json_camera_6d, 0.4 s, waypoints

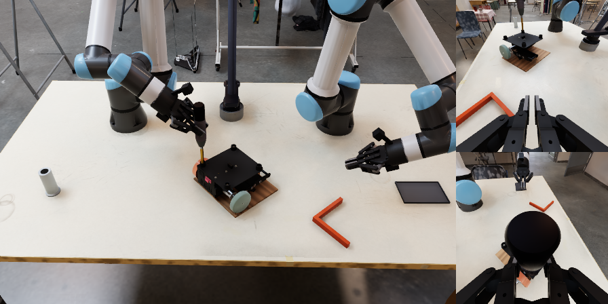R -87 -77 1146, 77 57 28, -20 63 -75, 33. L 389 35 1190, -85 27 45, 19 -63 75, 8. Camera 937, 0 -76 -65
{"right": {"position": [-0.087, -0.077, 1.146], "rotation": [0.605, -0.524, -0.599, -0.195, 0.631, -0.751], "gripper": 0.033}, "left": {"position": [0.389, 0.035, 1.190], "rotation": [-0.489, -0.724, -0.487, 0.194, -0.635, 0.748], "gripper": 0.008}}

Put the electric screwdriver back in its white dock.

{"right": {"position": [-0.099, -0.089, 1.135], "rotation": [0.611, -0.504, -0.611, -0.214, 0.638, -0.740], "gripper": 0.023}, "left": {"position": [0.389, 0.035, 1.190], "rotation": [-0.488, -0.724, -0.487, 0.195, -0.634, 0.748], "gripper": 0.009}}
